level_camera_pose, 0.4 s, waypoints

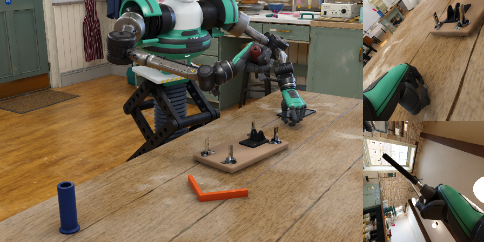R 283 291 1455, 97 15 -19, 24 -71 66, 0, tips 35 63 103, 20 37 70, 5 35 70, -9 31 66, -22 29 64. L 397 592 1757, -6 100 -2, -31 0 95, 5, tips 18 -33 106, 18 -61 107, 7 -44 74, -10 -40 66, -21 -39 60. Base. Camera 594, 0 31 95, 100 1 0
R571573614597515481524429566000t500500500i500500500m500500500r500500500l500500500 L599648689494600498469500595005t500500500i500500500m500500500r500500500l500500500 B500500500

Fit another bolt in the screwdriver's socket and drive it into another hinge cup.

R571572614597515481524429566000t499502499i501508487m500508487r499510486l499510485 L601640690494600498469500595005r500500499
